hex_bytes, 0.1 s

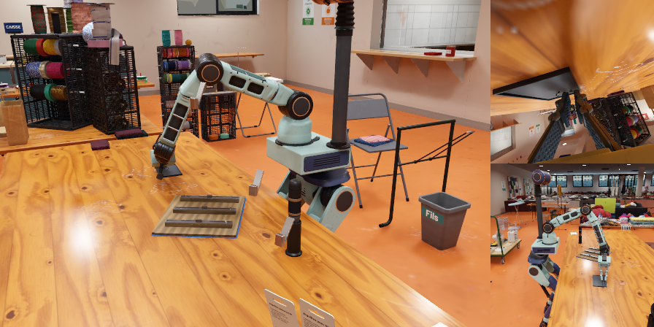R -380 592 1792, -25 50 83, -96 0 -29, 11. Base. Camera 620, -1 31 95, 100 2 0

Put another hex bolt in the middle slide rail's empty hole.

804806811800800800EAF800800800
